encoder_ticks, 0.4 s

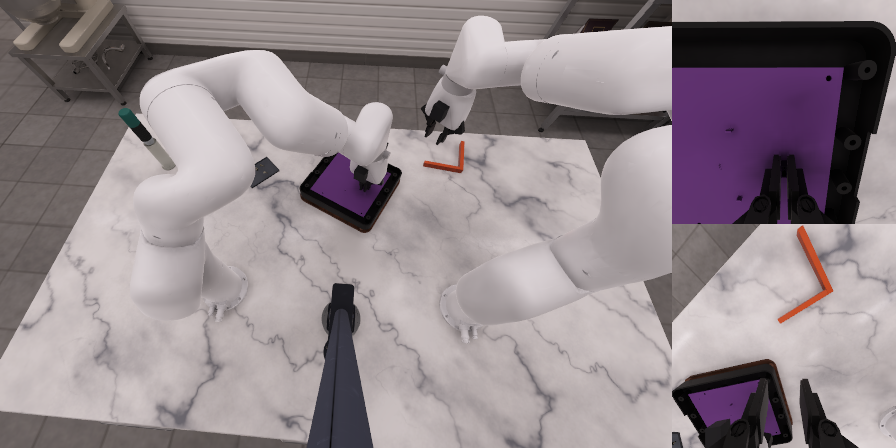R joints 23 -2 -10 124 0 58 53, 500 -230 200, 0 1 -100, -65 -76 0, 32. L joints 78 24 -32 118 19 42 8, 404 -46 65, 0 0 -100, -45 -89 0, 6. Camera -98 5 787, 44 4 -90, 8 -100 0
2311,2027,1931,3456,2044,2709,2653,32,2934,2324,1689,3396,2261,2527,2134,6

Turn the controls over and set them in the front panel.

2311,2027,1931,3456,2044,2709,2653,32,2933,2324,1689,3396,2261,2527,2134,0
